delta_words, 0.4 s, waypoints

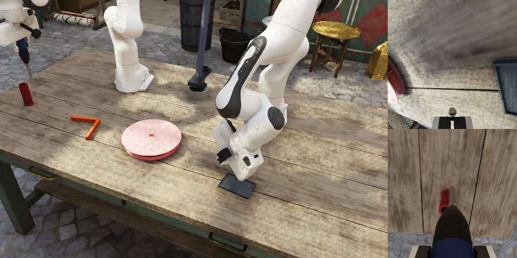R -695 535 1290, -1 100 0, -33 0 -94, 37. L 111 767 868, -49 83 26, 50 52 -70, 3. Camera 1603, 1 59 81, 100 -2 0

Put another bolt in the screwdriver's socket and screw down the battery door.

R right 87 up 3 near 46 cw 1 close 36 L left 18 up 9 away 26 tipaway 25 ccw 24 tipleft 3 open 3
